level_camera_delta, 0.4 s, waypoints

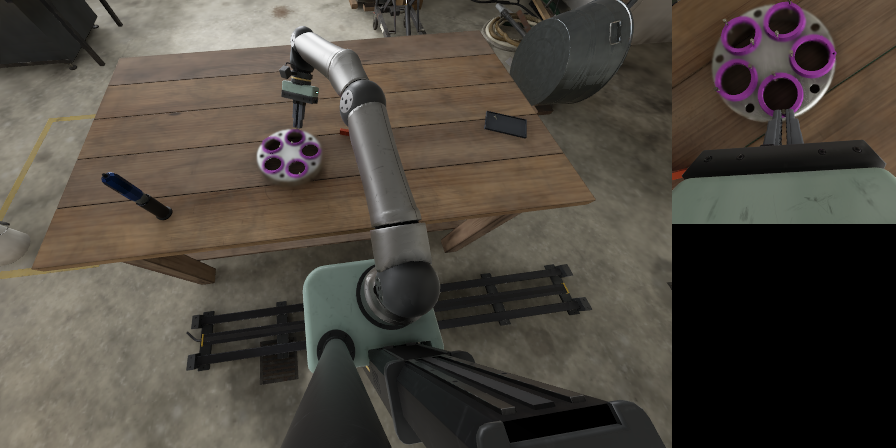R -133 573 633, -17 82 -54, -93 5 37, 6. Base. Camera 631, 0 91 40, 100 0 0

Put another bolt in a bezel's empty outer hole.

R500500500500501500494 B500499500
